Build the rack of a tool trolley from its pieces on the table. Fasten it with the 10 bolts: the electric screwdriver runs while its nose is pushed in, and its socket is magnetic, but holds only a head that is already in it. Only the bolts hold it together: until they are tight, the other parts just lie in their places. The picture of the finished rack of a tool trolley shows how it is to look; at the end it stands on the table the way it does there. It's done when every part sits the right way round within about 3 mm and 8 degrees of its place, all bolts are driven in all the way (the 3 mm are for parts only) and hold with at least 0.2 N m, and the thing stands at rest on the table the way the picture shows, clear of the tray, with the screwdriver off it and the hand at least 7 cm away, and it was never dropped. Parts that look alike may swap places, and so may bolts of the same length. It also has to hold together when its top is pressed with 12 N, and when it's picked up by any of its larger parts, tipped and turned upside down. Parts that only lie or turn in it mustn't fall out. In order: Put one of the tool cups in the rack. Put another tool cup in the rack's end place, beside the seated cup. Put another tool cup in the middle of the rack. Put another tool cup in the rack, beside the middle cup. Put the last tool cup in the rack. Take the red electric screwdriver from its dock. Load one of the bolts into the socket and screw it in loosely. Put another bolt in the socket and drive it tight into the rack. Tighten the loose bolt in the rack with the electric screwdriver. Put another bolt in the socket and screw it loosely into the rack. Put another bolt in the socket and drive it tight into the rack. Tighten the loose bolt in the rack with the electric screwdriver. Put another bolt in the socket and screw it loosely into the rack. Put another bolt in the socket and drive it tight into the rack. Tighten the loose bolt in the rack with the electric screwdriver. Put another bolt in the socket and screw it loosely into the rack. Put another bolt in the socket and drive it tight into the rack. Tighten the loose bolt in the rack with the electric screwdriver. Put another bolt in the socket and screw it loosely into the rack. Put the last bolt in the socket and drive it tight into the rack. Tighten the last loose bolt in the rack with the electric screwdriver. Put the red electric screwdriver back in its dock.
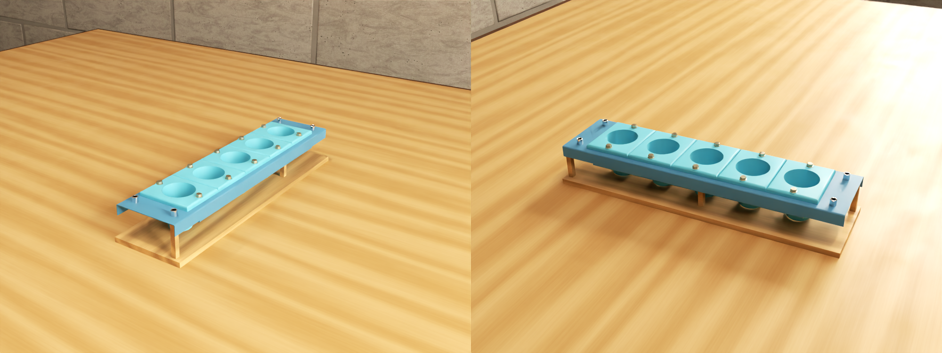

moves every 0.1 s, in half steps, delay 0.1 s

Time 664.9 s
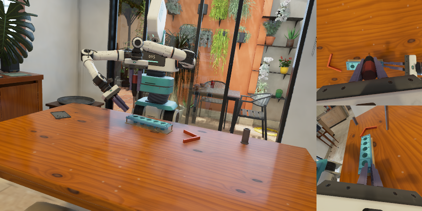C514 R453605623574566488445550433012e368525690 L468560587503600500406503533034e539508603

R398512499563560511500 L492492492
R398512499561562512500e496464509
R396512500560566512500e493490519
R396508500556568514500e495494518
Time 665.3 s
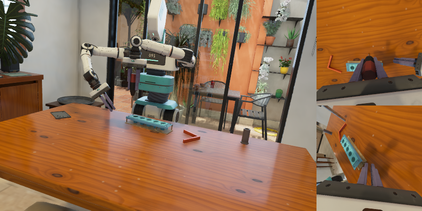C514 R430608625563577490423563494012e367515692 L466559585503600499406503533034e537506603

R400508499552568515500e496494514 Le501500502
R406508497547566514500
R404508498544570515500e499492502
R400510499542576515500e497502505
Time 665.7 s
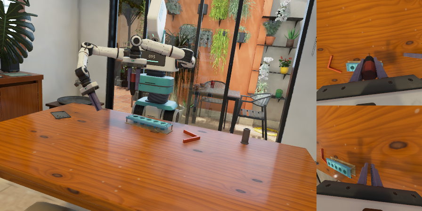C514 R409608625551586492431546555012e366513695 L466558585503600499406503533034e537506603

R396510500540578516500
R396510500538580516500e501502498
R398508497532582518500
R396510500530582519500e502506493 L500496500
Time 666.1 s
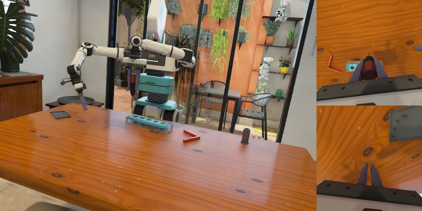C514 R387610624535593492475517595012e366513696 L466559585503600499406503533034e537506603

R396508498526582520500
R396510500522584521500
R396506498519584522500e506508484
R400506499514582521500
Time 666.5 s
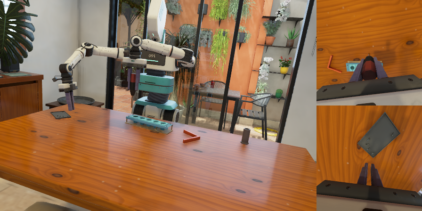C514 R365612623517598494536499593012e367513693 L466559585503600499406503533034e537506603

R415514501509572518500
R432520500506558515500
R456526500505536511500
R477530498502518508500
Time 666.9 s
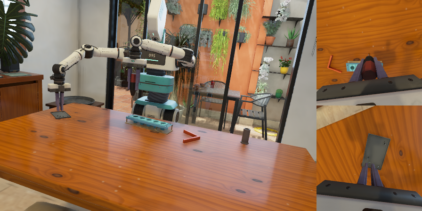C514 R347616622503600496576500564012e369517688 L466559585503600499406503533034e537506603

R491524498
R498516501
R500508500500500500500
hold
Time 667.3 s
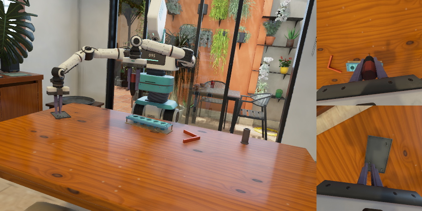C514 R345620621500600497579502561012e370520685 L466558585503600499406503533034e537506603

hold
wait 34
R501500502
R499500504500502500500
R495502505498504501500
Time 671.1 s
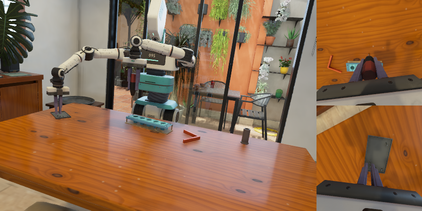C514 R345621621500600497580501561012e370520685 L466559585503600499406503533034e537506603

R494504508498506501500
R494504510500508500500
R494504510500508500500
R494506510500506500500
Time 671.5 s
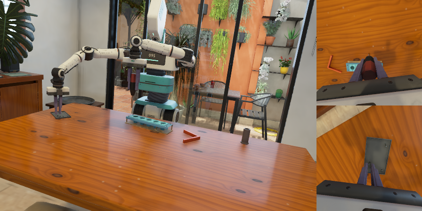C514 R344621623500600496582502558012e369520687 L466558585503600499406503533034e537506603

R494506510500506500500
R496504507500506500500
R496506507500506500500
R496506509500506500500
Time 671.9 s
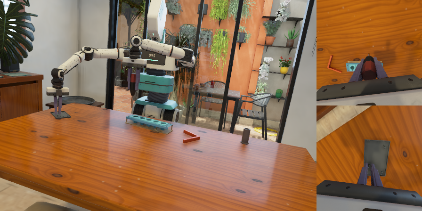C514 R343622625500600496585502553012e369520688 L466558585503600499406503533034e537506603

R496506507500504500500
R497506503500502500500
R500508500
R500508500
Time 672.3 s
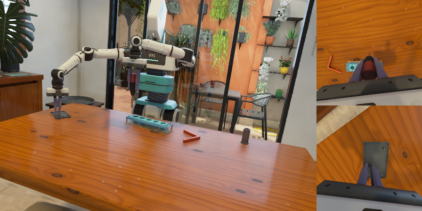C514 R342624626500600497586502550012e368521688 L466558585503600499406503533034e537506603

R500506500
R500506500
R500506500
R500506500
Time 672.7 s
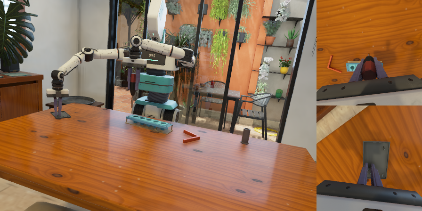C514 R342626626500600497586502550012e369522688 L466558585503600499406503533034e537506603

hold
R500504500
R500504500500500500497
hold
hold
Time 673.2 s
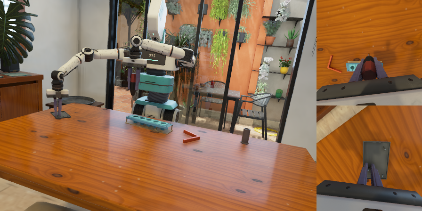C514 R342626626500600497586502550012e369522688 L466558585503600499406503533034e537506603

R499504498500500500497
hold
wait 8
R498502501
R498496501
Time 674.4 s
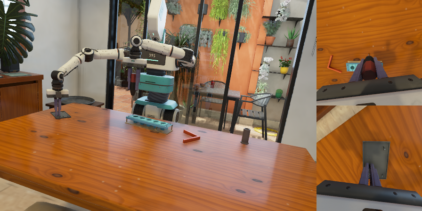C514 R342626626500600497587501550006e369523687 L466558585503600499406503533034e537506603

R499492502
R497486511
R493488521
R492496523
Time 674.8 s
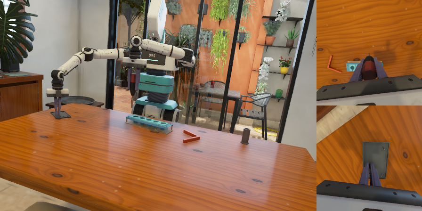C514 R342624627500600497586501550006e368521689 L466559585503600499406503533034e537506603

R495504518
R497510511
R499512504
R500508500
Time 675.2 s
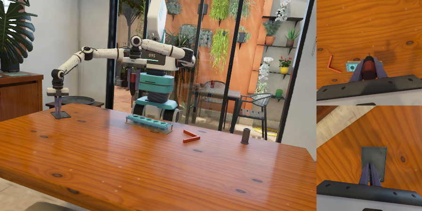C514 R341625631500600497587502550006e367521692 L466558585503600499406503533034e537506603

R500504500500500500506
hold
hold
hold
